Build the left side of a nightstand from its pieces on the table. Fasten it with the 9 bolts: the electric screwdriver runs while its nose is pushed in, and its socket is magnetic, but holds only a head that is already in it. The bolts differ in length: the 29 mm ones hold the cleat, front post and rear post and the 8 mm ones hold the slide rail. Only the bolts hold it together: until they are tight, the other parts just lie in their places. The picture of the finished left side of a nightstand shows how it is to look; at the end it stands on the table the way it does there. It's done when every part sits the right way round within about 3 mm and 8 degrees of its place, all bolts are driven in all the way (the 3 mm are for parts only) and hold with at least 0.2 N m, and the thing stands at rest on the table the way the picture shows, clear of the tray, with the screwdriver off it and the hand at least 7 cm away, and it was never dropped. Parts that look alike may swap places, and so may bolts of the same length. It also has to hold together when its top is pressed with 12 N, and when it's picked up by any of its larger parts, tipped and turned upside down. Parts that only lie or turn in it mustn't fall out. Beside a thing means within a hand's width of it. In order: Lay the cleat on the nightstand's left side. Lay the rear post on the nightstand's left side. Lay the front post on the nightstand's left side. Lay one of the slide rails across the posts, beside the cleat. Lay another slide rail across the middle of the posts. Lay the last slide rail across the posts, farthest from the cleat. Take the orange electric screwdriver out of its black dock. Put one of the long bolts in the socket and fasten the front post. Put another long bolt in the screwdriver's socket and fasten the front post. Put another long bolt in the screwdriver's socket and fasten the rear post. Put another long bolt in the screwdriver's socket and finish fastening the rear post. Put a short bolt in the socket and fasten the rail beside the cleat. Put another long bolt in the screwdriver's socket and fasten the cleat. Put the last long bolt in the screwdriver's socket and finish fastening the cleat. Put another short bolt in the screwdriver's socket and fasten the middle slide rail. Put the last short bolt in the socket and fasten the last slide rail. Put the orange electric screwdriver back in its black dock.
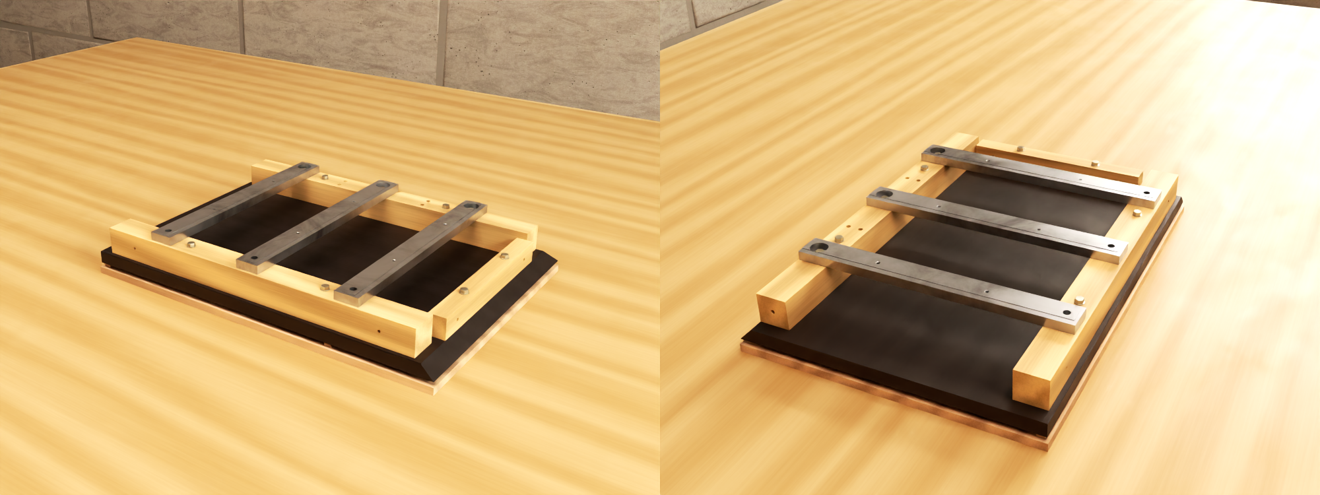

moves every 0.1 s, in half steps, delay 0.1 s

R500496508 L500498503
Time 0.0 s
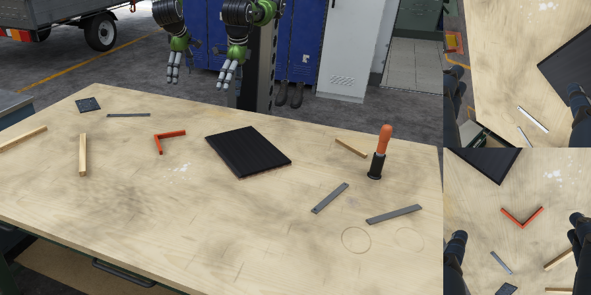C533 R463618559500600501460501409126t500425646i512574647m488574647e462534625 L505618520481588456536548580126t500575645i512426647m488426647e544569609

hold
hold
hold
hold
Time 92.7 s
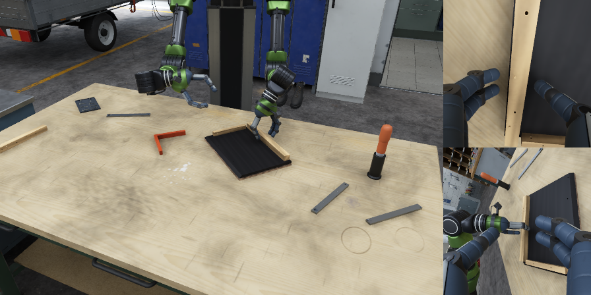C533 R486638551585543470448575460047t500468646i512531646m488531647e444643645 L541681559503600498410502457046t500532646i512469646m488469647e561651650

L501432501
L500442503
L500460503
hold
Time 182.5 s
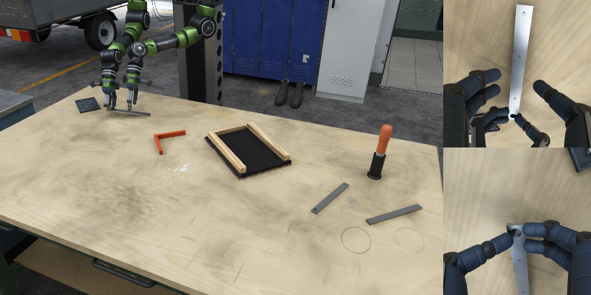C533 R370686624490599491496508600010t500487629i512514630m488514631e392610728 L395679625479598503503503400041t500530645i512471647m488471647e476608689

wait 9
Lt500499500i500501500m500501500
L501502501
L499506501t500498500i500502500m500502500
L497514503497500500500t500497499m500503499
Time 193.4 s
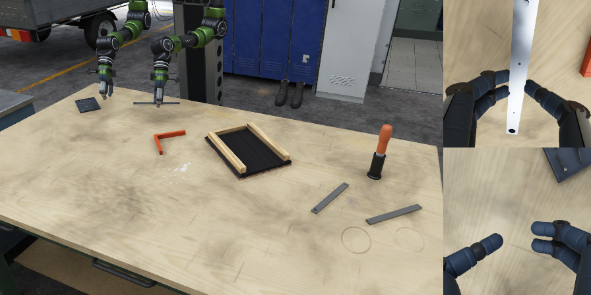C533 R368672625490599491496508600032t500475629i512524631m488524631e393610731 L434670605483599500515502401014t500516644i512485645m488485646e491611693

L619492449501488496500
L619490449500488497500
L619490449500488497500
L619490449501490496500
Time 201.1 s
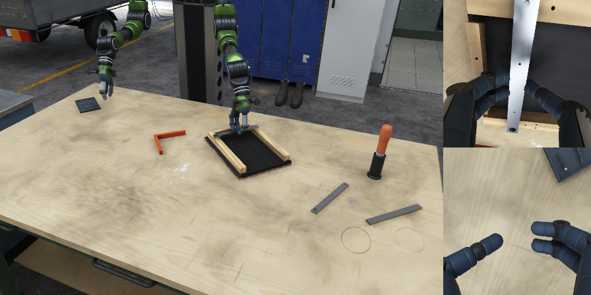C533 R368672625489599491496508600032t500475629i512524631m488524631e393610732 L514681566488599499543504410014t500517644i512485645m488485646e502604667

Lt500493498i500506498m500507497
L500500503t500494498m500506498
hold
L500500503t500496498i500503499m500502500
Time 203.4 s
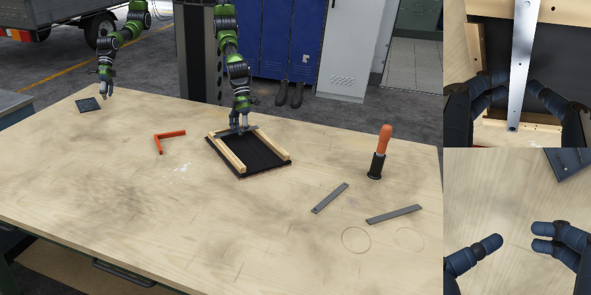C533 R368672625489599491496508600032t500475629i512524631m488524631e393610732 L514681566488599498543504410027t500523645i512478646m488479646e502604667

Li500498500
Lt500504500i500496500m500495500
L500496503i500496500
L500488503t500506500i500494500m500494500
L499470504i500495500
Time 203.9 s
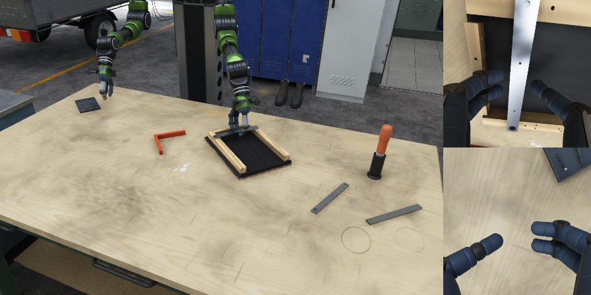C533 R368672625489599491496508600032t500475629i512524631m488524631e393610732 L514681566488599498543503410036t500527645i512474647m488473646e502605667

L497454503t500505500i500495500m500495500
L497438503
L499434501
L501438501
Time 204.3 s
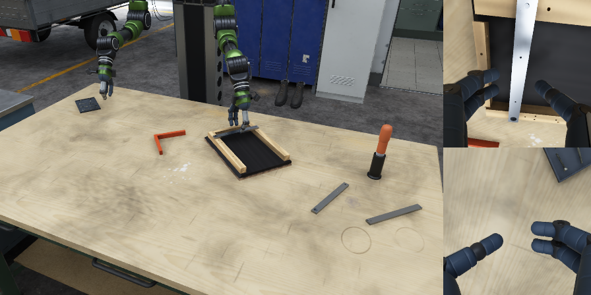C533 R368672625489599491496508600032t500475629i512524631m488524631e393610732 L514674566488599498543503410046t500532645i512469647m488468646e502605669

L501450501
L501468501
hold
hold
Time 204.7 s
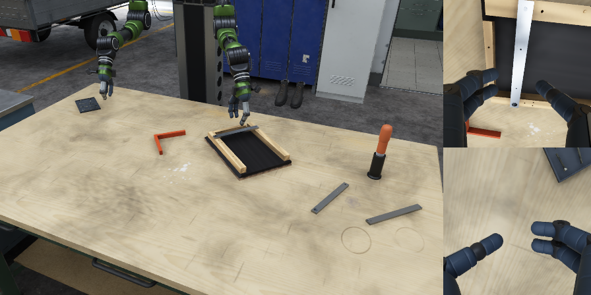C533 R368672625489599491496508600032t500475629i512524631m488524631e393610731 L514667566488599498543503410047t500533645i512468647m488468646e502605669

hold
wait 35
Rt500498500i500502500m500502500 Lt500502500i500498500m500499500
R500494497 L492494503t500503500i500497500m500498500
R501486490501498499500 L479486504500498500500t500502500i500498500
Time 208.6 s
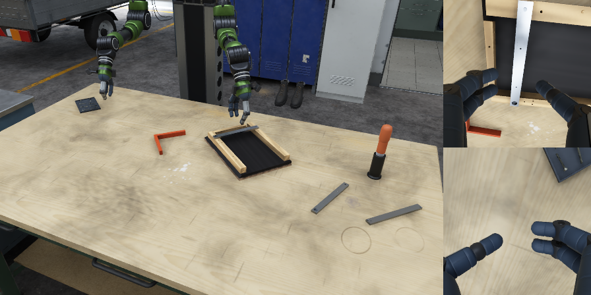C533 R368672625489599491496508600034t500474629i512525631m488525631e393610731 L514667566488599498543503410049t500534645i512467647m488467646e502605669

R503472477501496496500t500494500i500505500m500506500 L456472504500496497500t500508500i500492500m500492500
R504460465504496493500t500498500i500501500m500502500 L434458505499492496500t500502500i500498500m500498500
R505446452504494490500t500491505i500509505m500509505 L412446503499490496500t500509500i500491500m500491500
R505436441506492489500t500495504i500504502m500503502 L397436505500488494500t500501500i500498500m500498500
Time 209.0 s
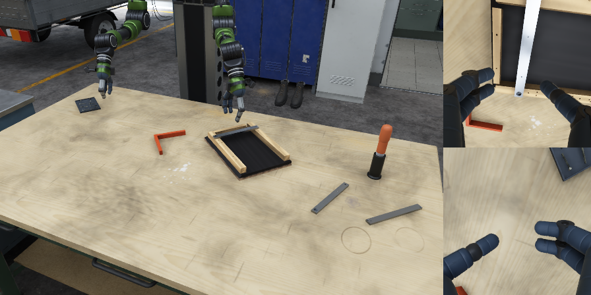C533 R369666620493599493494507600043t500469630i512529632m488529632e391609726 L505661567490599497546502411059t500539645i512462647m488463646e499606670

R507430436506492489500t500491507i500509507m500509507 L387430503500488494500t500509500i500490500m500490500
R510426433506492489500t500494507i500505505m500505505 L383426505499488493500t500505500i500498500m500498500
R510426433507492487500t500490511i500507510m500508510 L381426506499488493500t500509500i500491500m500491500
R510426433507490487500t500494507i500507507m500507507 L383426508497486494500i500498500m500498500
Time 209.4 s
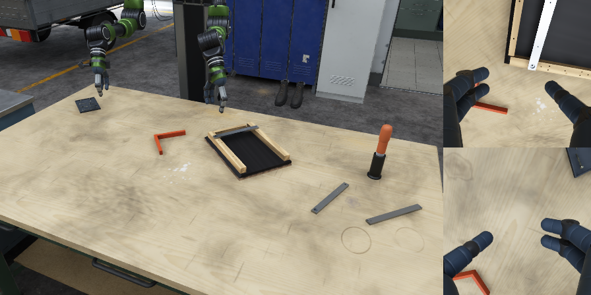C533 R370655609499600496490504599062t500459640i512538640m488538640e389605713 L487650567494600496551500414074t500547646i512456647m488456646e493606669

R510426433507490487500t500493505i500507506m500507506 L384424506499486496500t500508500i500490500m500490500
R510426433506490489500t500495502i500503503m500502503 L384424503500486494500t500506500i500496500m500496500
R510424433506492489500t500492501i500509502m500509502 L384424503500488494500t500508500i500490500m500490500
R511426435506492489500t500495501i500502501m500502501 L383422502500488494500t500514500i500485500m500485500
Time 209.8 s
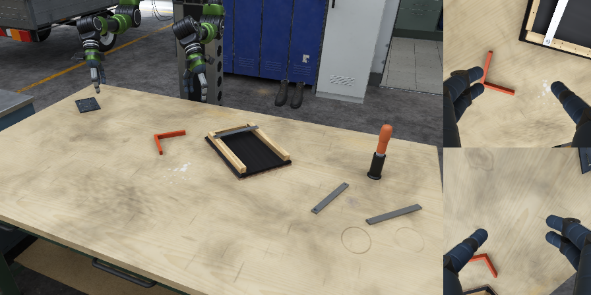C533 R372644598506600500485501599077t500451645i512545646m488545646e385598700 L469639567498600495558497418089t500555646i512448647m488448647e485603665

R512426433507492487500t500495501i500508501m500508501 L383424505500488494500t500519500i500482500m500478500
R512426433506492486500t500496500i500502500m500502500 L384426506500486494500i500487500
R511426432504492487500t500493500i500510500m500510500 L384426506500486494500i500489499
R510426433506492489500t500492500i500506500m500506500 L383428505499488493500t500503500
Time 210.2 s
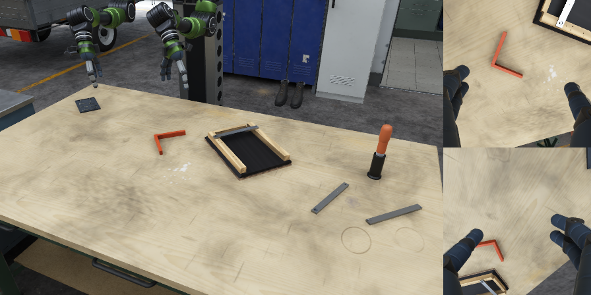C533 R374633587512599504480499598090t500445645i512552647m488552646e383588686 L450627567501600495563495423126t500574646i512430647m488427647e475598658

R508430438506492489500t500492500i500510500m500510500 L387428503499488493500
R507434442506492489500t500488500i500515500m500515500 L394434505499488496500t500501500
R505444452504494490500t500486500i500516500m500516500 L414444505499490496500
R504456465503494494500i500512500 L436458505
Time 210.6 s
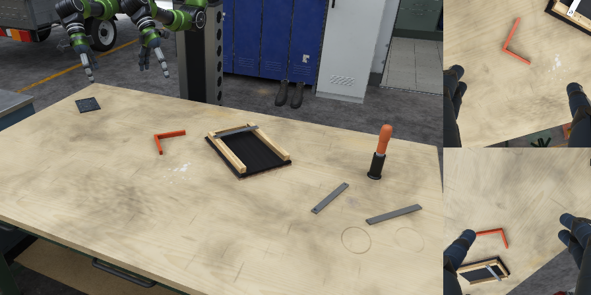C533 R375623577518598508476496597120t500431646i512569647m488568647e380575675 L433617567505600494568492427126t500575646i512426646m488426647e464590652

R506470480m500505500 L460472503500496497500
hold
R503492500499500499500
R501496501
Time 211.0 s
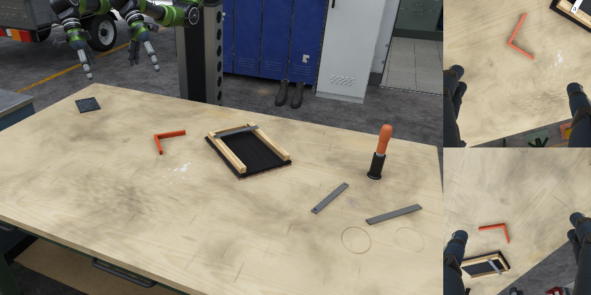C533 R376619574519598509474496597126t500425646i512574647m488574647e379570671 L428613568507600494569491428126t500575646i512426646m488426647e460587651

hold
R500498503500500500500
R500498503
hold
R501502504 L500502503
R501512504e499506496 L501512504e499510496
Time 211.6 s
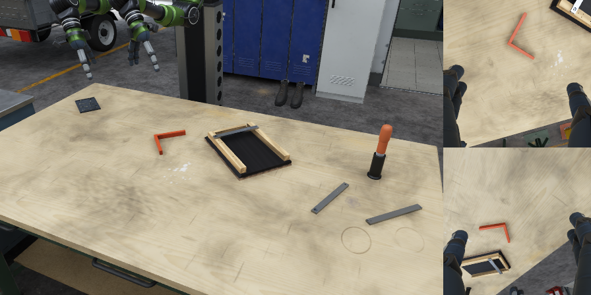C533 R375619574520598509474496597126t500425646i512574647m488574647e379570671 L428613567506600494569491428126t500575646i512426646m488426647e460587651

R501526504e499520496 L501526504e499524496
R500540503e497536494 L500540503e499540496
R501552501e497548494 L501550501e499552496
R501562501e497558494 L501562501e499564496
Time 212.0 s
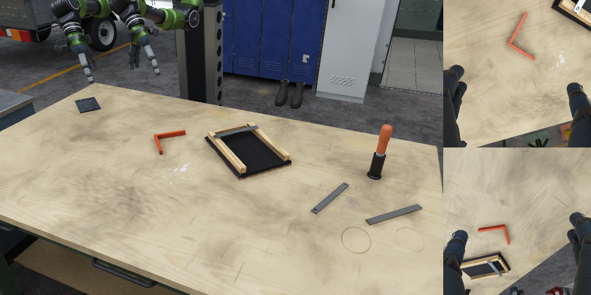C533 R375625574520598509474496597126t500425646i512574647m488574647e379576671 L428619568506600494569491428126t500575646i512426646m488426647e460592651

R500572503e499570496 L501572501e499574496
R500582503e499580496 L500582503e499584496
R500590503e497590494 L500590503e497594494
R500594503e497600492 L500594503e496604493
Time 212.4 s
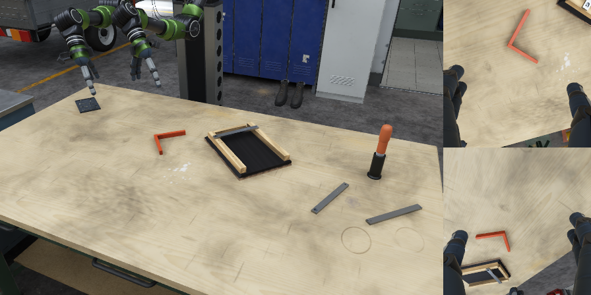C533 R375638574519598508475497597126t500425646i512574647m488574647e379586672 L428632568506600494569491428126t500575646i512426646m488426647e461603651

R501596501e497608489 L500598503e496614490
R501596501e496616487 L501598501e493622487
R500594500e496622484 L501594501e490628484
R500590500e494626483 L500588500e489632483
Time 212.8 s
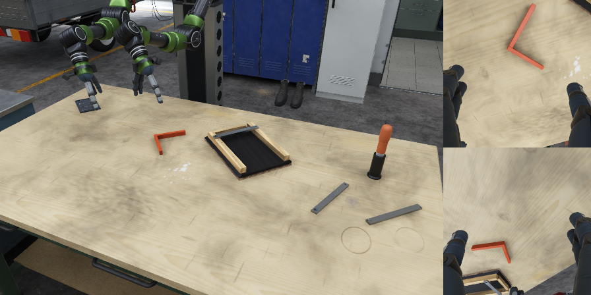C533 R376653575519598507475498597126t500425646i512574647m488574647e380598673 L428648568506600494569491428126t500575646i512426646m488426647e462614653

R500582500e494626480 L500582500e487634479
R500574497e494624477 L499574501e486632477
R500562497e494618477 L499564501e484628476
R500550497e493608476 L499550501e483618475
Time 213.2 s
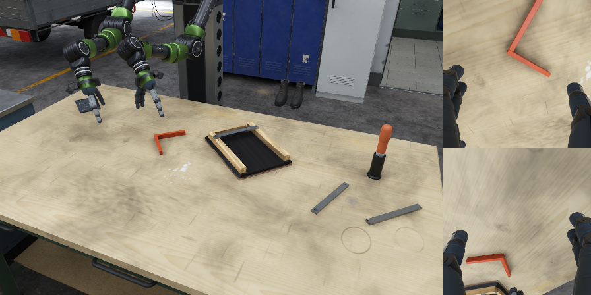C533 R376666575519598506475499597126t500425646i512574647m488574647e380609674 L428660568506600493569491428126t500575646i512426646m488426647e462625653

R500536497e493596476 L500538500e483606475
R499522496e493578476 L500522500e484588476
Re494560477 Le486570477
Re494544480 Le487552479
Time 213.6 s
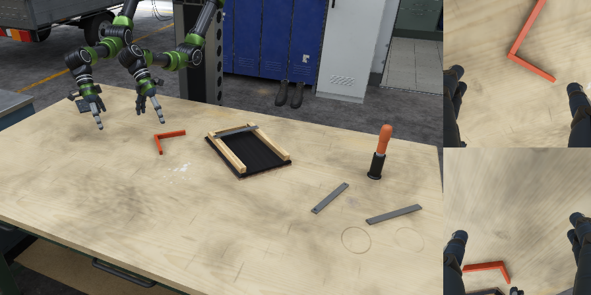C533 R376671575519598507475498597126t500425646i512574647m488574647e380618673 L428666568506600494569491428126t500575646i512426646m488426647e461634652

R500500500e496530484 Le489536483
hold
hold
hold
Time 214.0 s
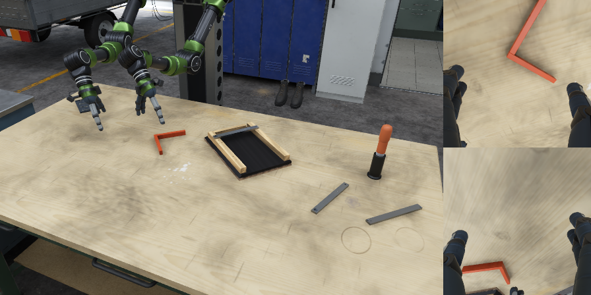C533 R375671574520598509474497597126t500425646i512574647m488574647e379622671 L428665568506600494569491428126t500575646i512426646m488426647e460639651

hold
hold
B500502500
B500507500
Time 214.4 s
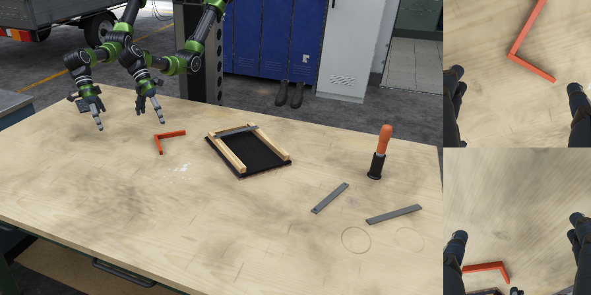C533 R376671574520598509474496597126t500425646i512574647m488574647e380622671 L428665568507600494569491428126t500575646i512426646m488426647e460639650

B500514500
B499520500
B499526500
B499531500
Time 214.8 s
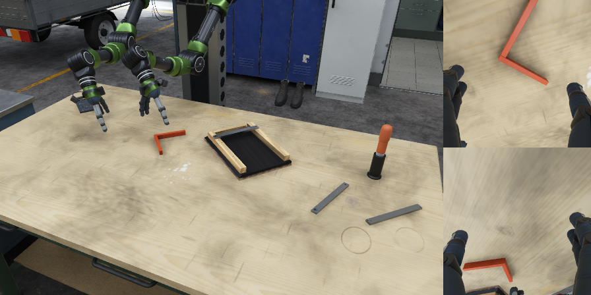C533 R383671571520598509474496597126t500425646i512574647m488574647e387622668 L436665565507600494569491428126t500575646i512426646m488426647e468639647

B500537500
B499542500
B499547500
B499552500
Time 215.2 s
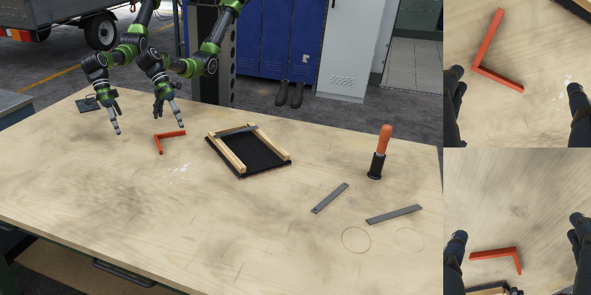C533 R399671564520598509474496597126t500425646i512574647m488574647e403622661 L452666558507600494569491428126t500575646i512426646m488426647e484639641

B499556500
B498560500
B498563501
B499566501
